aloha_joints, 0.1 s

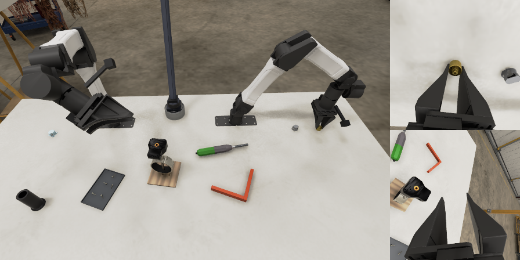R joints 15 -1 81 56 46 75, 363 -64 343, 30 80 -52, 50 33 80, 40. L joints -86 27 95 60 90 90, 128 671 20, -1 -2 -100, -7 -100 2, 21. Camera 752 130 717, -66 -3 -75, -1 100 -3
[-1.502, 0.464, 1.654, 1.040, 1.579, 1.574, 0.28, 0.264, -0.017, 1.415, 0.976, 0.799, 1.311, 0.53]

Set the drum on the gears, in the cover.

[-1.498, 0.442, 1.616, 1.077, 1.576, 1.571, 0.22, 0.264, -0.017, 1.414, 0.976, 0.799, 1.311, 0.53]
